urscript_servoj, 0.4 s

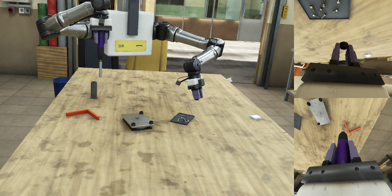R joints 94 54 -67 105 -80 115 -124, 480 -300 424, 0 1 -100, -4 -100 -1, 32. L joints 78 44 -95 104 58 -80 95, 552 237 129, 30 17 -94, -49 87 0, 19. Torso joints 327. Base. Camera 1943 -690 633, -87 39 -31, 39 92 6
servoj([1.6407, 0.9382, -1.1630, 1.8308, -1.3983, 2.0036, -2.1673]) # right
rq_move(168) # right
servoj([1.3612, 0.7714, -1.6657, 1.8192, 1.0077, -1.3971, 1.6577]) # left
rq_move(203) # left
set_torso([0.327])
set_base([0.000, 0.000, 0.0000])

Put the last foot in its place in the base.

servoj([1.6460, 0.9359, -1.1610, 1.8261, -1.3950, 2.0092, -2.1679]) # right
rq_move(255) # right
servoj([1.3599, 0.6058, -1.6966, 1.8482, 0.9817, -1.3698, 1.5660]) # left
rq_move(255) # left
set_torso([0.324])
set_base([0.000, 0.000, -0.0002])
